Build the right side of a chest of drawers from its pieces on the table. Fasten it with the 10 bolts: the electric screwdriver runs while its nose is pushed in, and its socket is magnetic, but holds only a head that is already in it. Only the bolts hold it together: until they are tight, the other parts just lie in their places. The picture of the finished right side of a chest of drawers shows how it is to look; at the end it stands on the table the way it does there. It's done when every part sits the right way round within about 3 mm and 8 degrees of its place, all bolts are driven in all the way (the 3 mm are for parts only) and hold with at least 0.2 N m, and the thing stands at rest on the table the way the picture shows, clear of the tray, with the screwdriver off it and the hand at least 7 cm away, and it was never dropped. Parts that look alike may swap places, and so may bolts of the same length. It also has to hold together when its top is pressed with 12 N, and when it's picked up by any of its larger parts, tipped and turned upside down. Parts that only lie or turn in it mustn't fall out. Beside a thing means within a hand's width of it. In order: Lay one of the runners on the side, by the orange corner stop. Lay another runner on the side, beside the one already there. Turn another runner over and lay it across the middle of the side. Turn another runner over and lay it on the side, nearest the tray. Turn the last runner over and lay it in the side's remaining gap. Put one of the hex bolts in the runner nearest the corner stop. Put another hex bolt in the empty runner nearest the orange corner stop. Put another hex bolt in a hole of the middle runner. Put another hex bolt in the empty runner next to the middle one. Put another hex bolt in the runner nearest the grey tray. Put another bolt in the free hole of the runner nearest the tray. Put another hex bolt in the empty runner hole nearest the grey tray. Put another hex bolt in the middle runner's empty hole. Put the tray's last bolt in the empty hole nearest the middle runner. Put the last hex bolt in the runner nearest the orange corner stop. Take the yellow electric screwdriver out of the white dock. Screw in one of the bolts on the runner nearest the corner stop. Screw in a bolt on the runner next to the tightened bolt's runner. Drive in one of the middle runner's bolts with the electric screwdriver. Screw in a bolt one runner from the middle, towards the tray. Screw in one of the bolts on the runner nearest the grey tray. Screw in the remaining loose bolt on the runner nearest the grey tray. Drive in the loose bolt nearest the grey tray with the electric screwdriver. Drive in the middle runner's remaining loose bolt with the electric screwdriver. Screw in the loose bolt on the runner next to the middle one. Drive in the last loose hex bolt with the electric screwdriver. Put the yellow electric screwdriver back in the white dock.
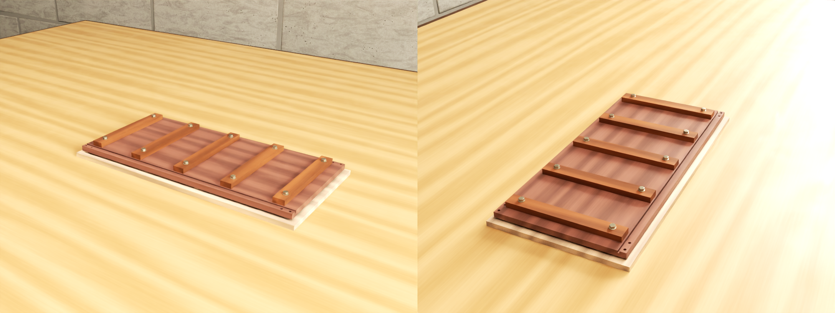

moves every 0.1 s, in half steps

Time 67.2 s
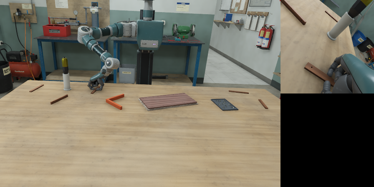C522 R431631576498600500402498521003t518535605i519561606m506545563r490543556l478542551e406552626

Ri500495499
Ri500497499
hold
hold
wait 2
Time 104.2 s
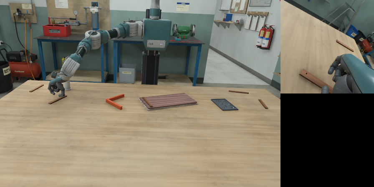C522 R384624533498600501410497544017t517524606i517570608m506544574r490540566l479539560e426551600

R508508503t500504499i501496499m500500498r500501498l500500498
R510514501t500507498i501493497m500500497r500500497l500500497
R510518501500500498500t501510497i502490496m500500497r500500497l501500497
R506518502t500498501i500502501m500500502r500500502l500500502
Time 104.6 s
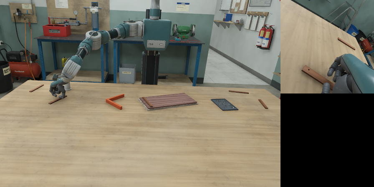C522 R385627533499600501410498544005t518532604i518561605m506543571r490540563l479539557e427552599

R502516502m500500502r500500502l500500502
R502512502
Ri499502501m500500501r500500501l500500501
hold
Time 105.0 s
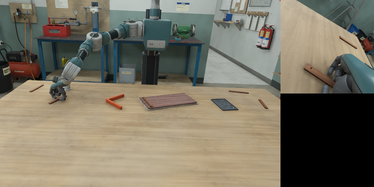C522 R385629532499600501410498544015t517526606i517568608m506543574r490540566l479539560e428554598

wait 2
R502498504
R502500504
R502502504
R502502504
R504504502
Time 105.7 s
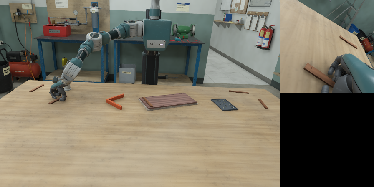C522 R385630533499600501410498544015t517526606i517568608m506543574r490540566l479539560e428554598

R502504502
R502504504t500501500i500499500
R502504504
Rt500503499i500497499m500500499r500500499l500500499
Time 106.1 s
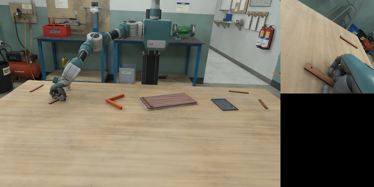C522 R385630533498600501410498544014t517526606i517567607m506543574r490540566l479539560e429555598

Rt501506498i501495498m500500497r500500497l501500497
hold
Ri501496499m500500497r500500497
Rt500503500m500500497r500500497l501500497
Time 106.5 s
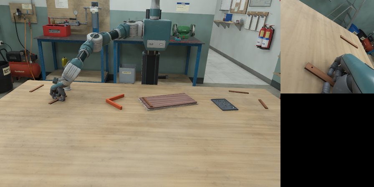C522 R385631532499600501410498544006t518532604i518562605m506543570r490540563l479539557e429555598

R504502504i500498500m500500497
Rt500502500i500498500m500500497r500500497
Rt500502500i500497500m500500497r500500497l500500498
Rt500503500m500500497l500500498
R502504504i500497500m500500497r500501497
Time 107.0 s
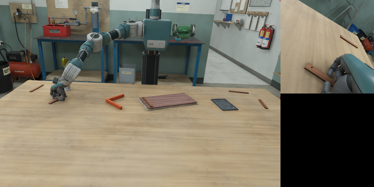C522 R385631533498600501410498544003t518534604i518561605m506543566r490540559l479539553e429555598

Rt500503500i500496500l500501498
Rm500501498
R504504504r500501499
Rt501504499l500501499
R504504504m500501499r499501499
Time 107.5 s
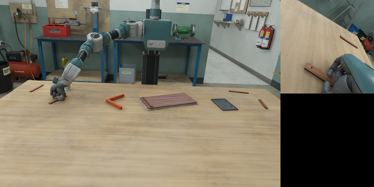C522 R385631533498600501410498544004t518534605i518560606m506545563r490542556l479541551e429555598

Rr499501499l500501500
Rr499502499l500501500
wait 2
Rt500504499
Re507574520
hold
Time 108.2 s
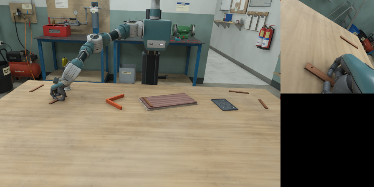C522 R386631532498600501410498543003t517535605i518561606m506545563r490543556l478542551e429557598

R500504506i501495499
R497504508500502500500
R499504508
hold
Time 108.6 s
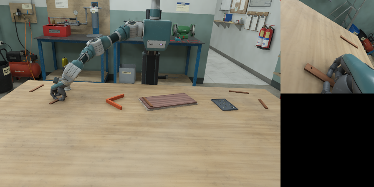C522 R386631532498600501410498543004t518534605i519560607m506545563r490543556l478542551e429564600

hold
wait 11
R502500506500500500500
R515484507500498500500
R535468508500494500500
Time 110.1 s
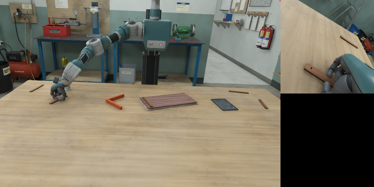C522 R386630532499600501410498543004t518534606i519560607m506545563r490543556l478542551e428564602

R569454507500490500500t501506498
R597454506500486500500
R612464500500484500500i501495498
R614474498500482500500
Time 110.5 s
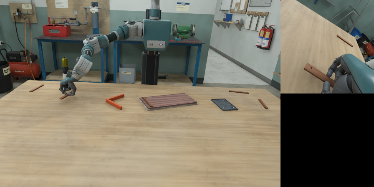C522 R402622533498600500406498535003t518534606i519560607m506545563r490543556l478542551e422562607

R616478498500482498500e506500494
R614478502502482498500
R617478504502482500500
R619482504502482500500
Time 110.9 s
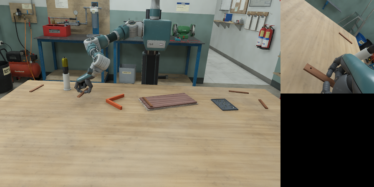C522 R425618533498600500403498523003t518534606i519560608m506545563r490543556l478542551e424563606

R622484502500482500500
R624486500500482498500e532496466
R624492500500482498500e533478456
R622494498500482500500e537464449
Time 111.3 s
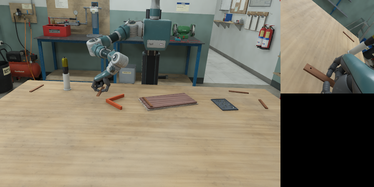C522 R450615533498600500401498510003t518534606i519560608m506545563r490543556l478542551e430562599

R618496500502482500500e545462449
R616494500502482500500e551456448
R614494500500482498500e555452448
R614494500500482498500e561452450
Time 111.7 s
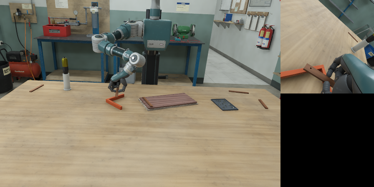C522 R473615533498600500400498498003t518535606i519560608m506545563r490543556l478542551e440554589

R612494500500482500500e569450451
R614498502502482500500e579448453
R614502502500482500500e583464458
R616502502500482498500
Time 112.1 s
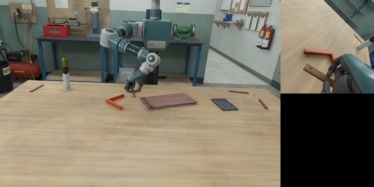C522 R496614533498600500401498485003t518535606i519560608m506545563r490543556l478542551e455544580

R618510502500482500500
R618518500500482500500e595516478
R614524500500482500500
R602528503500484498500
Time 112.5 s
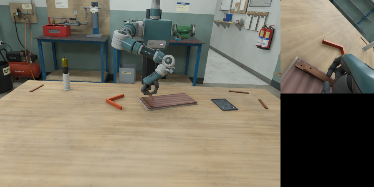C522 R519617533498600500404498473003t518535606i519560608m506545563r490543556l478542551e474547575

R575534505500488500500
R544530503500492500500
R520520503
hold
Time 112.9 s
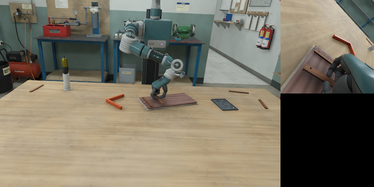C522 R530624534498600500406498467003t518535606i519560608m506545563r490543556l478542551e483551575

hold
hold
hold
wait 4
Ri500495497
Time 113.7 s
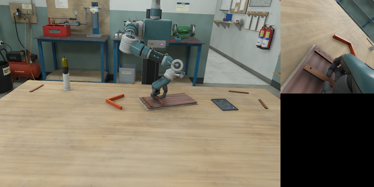C522 R530624534498600500406498467003t518535606i519560608m506545563r490543556l478542551e483551575

hold
hold
hold
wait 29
Rt500505498
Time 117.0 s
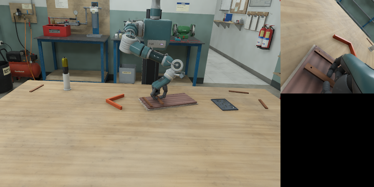C522 R530624534498600500406498467003t518534606i518560607m506545563r490543556l478542551e483551575

hold
hold
hold
R500500502498500500500
hold
